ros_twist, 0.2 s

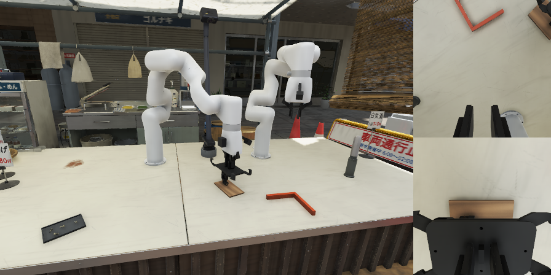R 416 10 129, 0 0 -100, 95 30 0, 18. L 400 301 340, 0 0 -100, -50 -87 0, 20. Camera 1206 -245 491, -94 18 -29, 18 98 2

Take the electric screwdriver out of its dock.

right_twist: {linear: {x: 0.004, y: -0.003, z: 0.045}, angular: {x: 0.00, y: 0.00, z: 0.00}}
right_gripper: {position: 0.018}
left_twist: {linear: {x: 0.000, y: 0.071, z: -0.010}, angular: {x: 0.00, y: 0.00, z: 0.08}}
left_gripper: {position: 0.050}
